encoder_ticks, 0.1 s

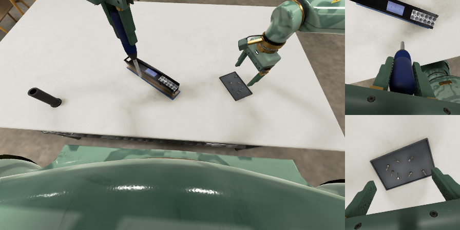R joints 118 48 -121 99 -106 83 -86, 525 -277 96, -1 0 -100, 95 32 -1, 98. L joints 124 36 -89 110 153 -121 86, 443 137 292, -1 1 -100, -50 -86 0, 33. Torso joints 237. Base. Camera 167 4 484, 36 2 -93, 7 -100 0
3389,2595,675,3178,840,2991,1073,98,3460,2462,1039,3299,3793,675,3030,33,237,0,0,2048

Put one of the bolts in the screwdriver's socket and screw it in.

3373,2588,666,3165,843,2966,986,98,3432,2353,1046,3201,3761,687,3033,0,242,0,0,2048
